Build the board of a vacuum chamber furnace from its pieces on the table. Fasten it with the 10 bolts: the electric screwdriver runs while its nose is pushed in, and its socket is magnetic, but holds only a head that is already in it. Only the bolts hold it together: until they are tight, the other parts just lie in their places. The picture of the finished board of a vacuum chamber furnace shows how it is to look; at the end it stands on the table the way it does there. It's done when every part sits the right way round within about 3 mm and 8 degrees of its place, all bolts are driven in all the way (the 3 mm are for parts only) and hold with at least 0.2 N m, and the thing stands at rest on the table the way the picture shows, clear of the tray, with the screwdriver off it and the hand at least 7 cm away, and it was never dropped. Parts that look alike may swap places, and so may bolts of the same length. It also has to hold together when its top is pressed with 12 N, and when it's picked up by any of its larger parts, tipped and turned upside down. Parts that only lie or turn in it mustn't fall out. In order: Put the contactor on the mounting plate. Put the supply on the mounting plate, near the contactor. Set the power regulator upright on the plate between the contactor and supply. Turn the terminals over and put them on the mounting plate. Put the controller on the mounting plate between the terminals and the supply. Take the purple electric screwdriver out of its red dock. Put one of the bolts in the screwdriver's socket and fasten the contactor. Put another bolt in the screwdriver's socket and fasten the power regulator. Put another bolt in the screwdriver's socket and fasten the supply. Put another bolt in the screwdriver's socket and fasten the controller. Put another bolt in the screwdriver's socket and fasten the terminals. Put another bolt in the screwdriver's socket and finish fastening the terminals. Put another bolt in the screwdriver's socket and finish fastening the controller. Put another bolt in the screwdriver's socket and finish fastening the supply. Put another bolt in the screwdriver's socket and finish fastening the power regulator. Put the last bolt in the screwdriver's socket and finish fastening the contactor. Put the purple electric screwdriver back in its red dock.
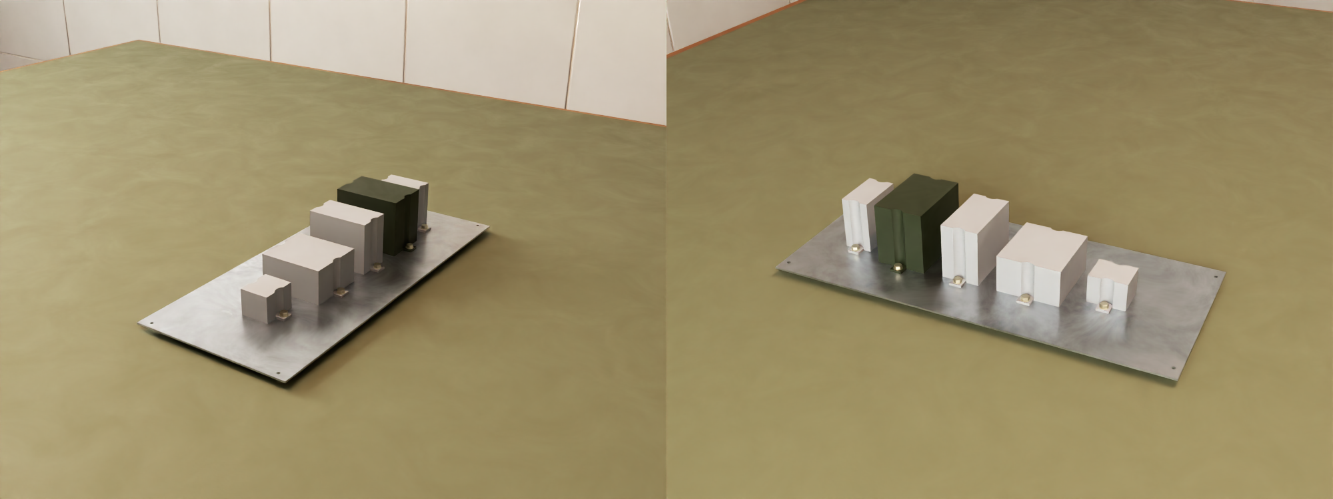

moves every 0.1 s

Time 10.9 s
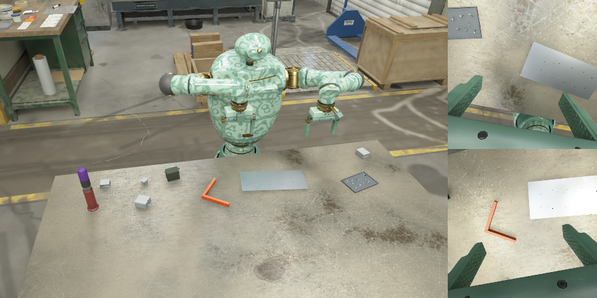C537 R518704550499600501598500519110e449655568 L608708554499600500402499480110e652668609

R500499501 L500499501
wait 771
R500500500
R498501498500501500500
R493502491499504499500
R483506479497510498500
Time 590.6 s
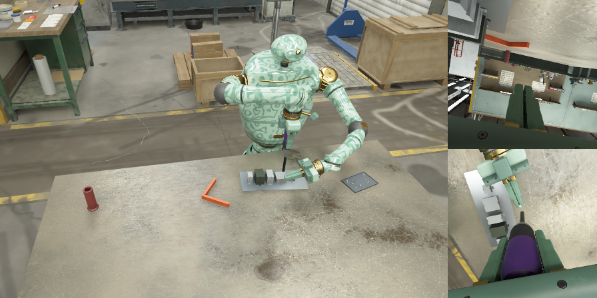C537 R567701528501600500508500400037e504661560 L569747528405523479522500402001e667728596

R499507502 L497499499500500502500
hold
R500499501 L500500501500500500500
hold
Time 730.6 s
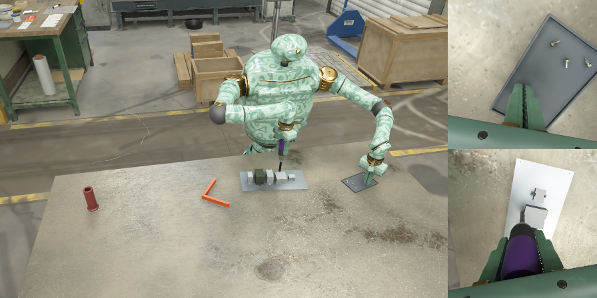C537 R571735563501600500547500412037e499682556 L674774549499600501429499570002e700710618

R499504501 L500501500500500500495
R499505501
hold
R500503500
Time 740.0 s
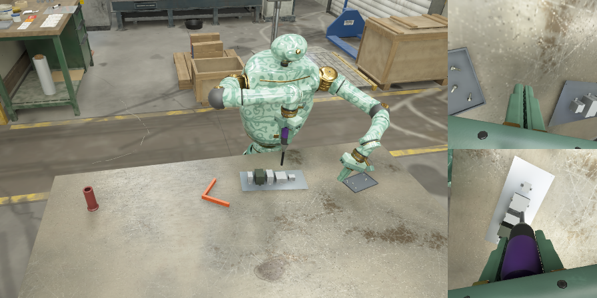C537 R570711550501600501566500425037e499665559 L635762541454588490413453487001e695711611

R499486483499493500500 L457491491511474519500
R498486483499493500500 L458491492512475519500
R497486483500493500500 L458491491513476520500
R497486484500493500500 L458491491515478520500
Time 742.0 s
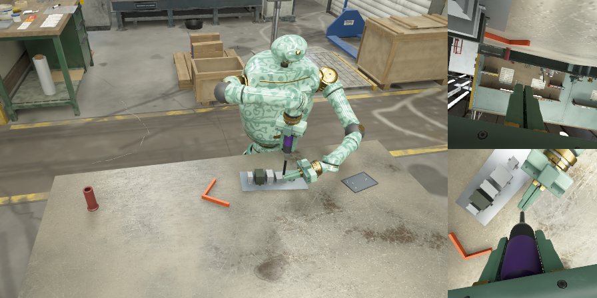C537 R568704526500600501587500451037e505659560 L568748528405521478522500403001e665731597

hold
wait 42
R500499502
R500500504
R500502505500501500500
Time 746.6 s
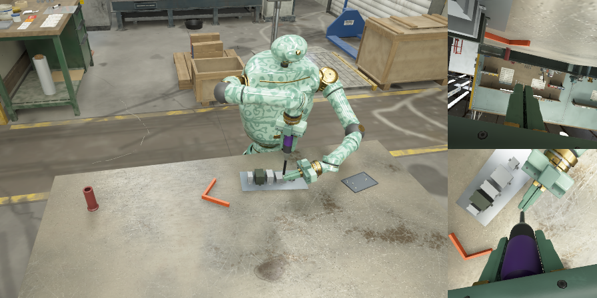C537 R568705527500600500587500451037e504659560 L568748529405521478522500403001e665731597

R501503505
R501504504
R501504502
R500502501
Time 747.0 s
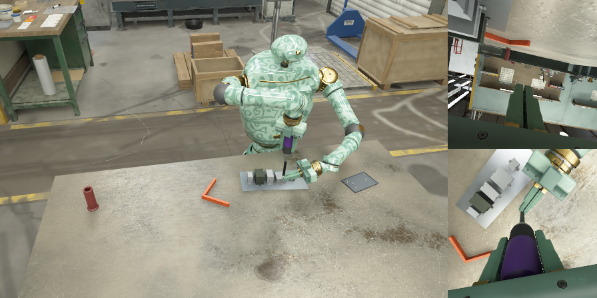C537 R568707528500600501587500450037e504660560 L568748529405521478522500403001e665731597

hold
R499499501500498500500
R500499499500496500500
R500499500500501500500
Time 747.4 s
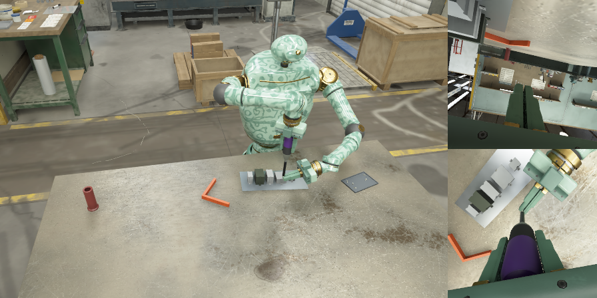C537 R568707528500600501588500453037e504661560 L568748529405521478522500403001e665731597

R501499503500507500500
R499499503500503500500
R498499501500495500500
R499499499500497500500
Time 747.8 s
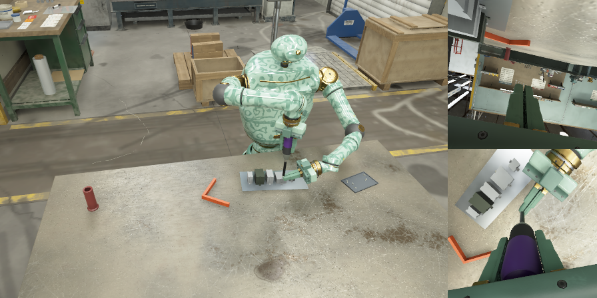C537 R568708528501600501588500452037e503661560 L568748529405521478522500403001e665731597

R502498500500505501500
R502497502499503501500 L501499501
R500497504499495500500
R498497503499497500500
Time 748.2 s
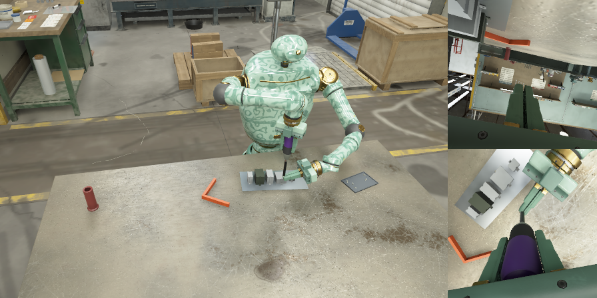C537 R568707528500600500588500452037e504661560 L568747529405521478522500403001e665731597

R498498500500505500500
R499499499501501500500
R500499501500490501500
R500499503499497501500
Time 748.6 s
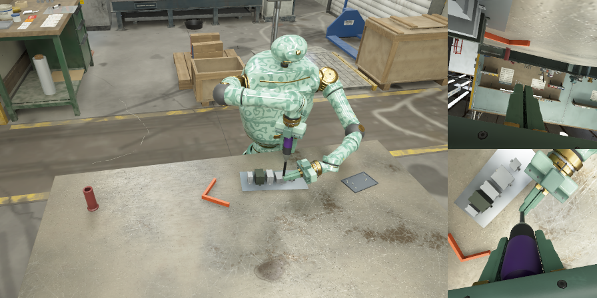C537 R568708528500600500590500455037e504661560 L568748528405521478522500403001e665731597

R500498502500513501500
R500499501
R500500501500499500500
R500499501500493500500
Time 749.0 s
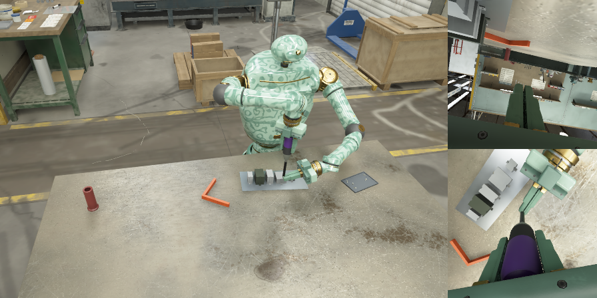C537 R568708528501600500585500448037e504661560 L568748528405521478522500403001e665731597

Re500504499
R500499501 Le500499500
R500500501
hold
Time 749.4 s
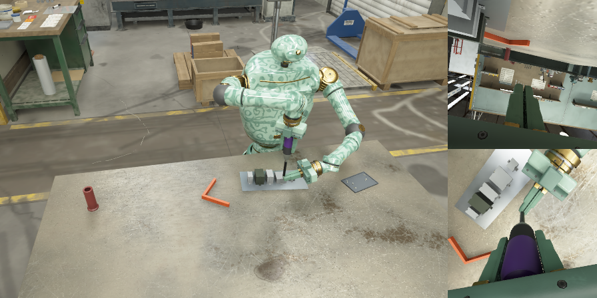C537 R568708528500600500586500449037e504661560 L568748528405521478522500402001e665731597

hold
hold
hold
hold
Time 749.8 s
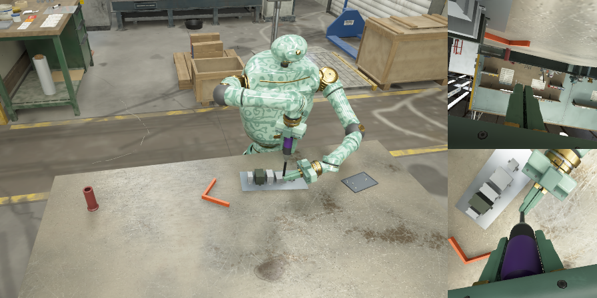C537 R568708528500600500586500449037e504661560 L568748529405521478522500403001e665731597

hold
hold
L500499500
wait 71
L500499501500500500515
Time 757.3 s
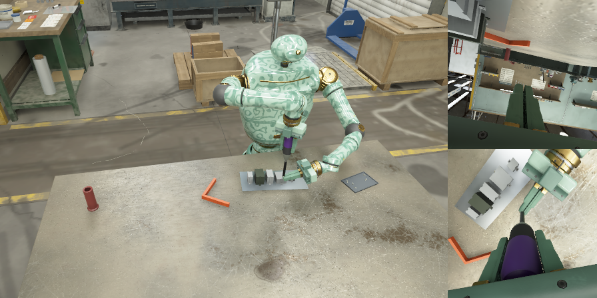C537 R568708528500600500586500449037e504661560 L568748528405521478522500403001e665731597

L500499501500500500507
hold
hold
hold
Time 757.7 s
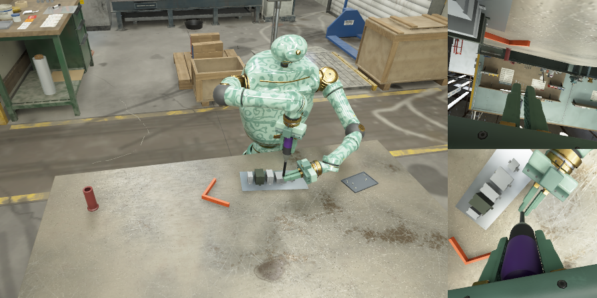C537 R568708528500600501586500449037e504662560 L568748528405521478522500403007e665731597

R500496502 L502499501
R501493503 L506498502
R504493509500504500500 L515497504497501498500
R507497518500508500500 L524498506494502495500
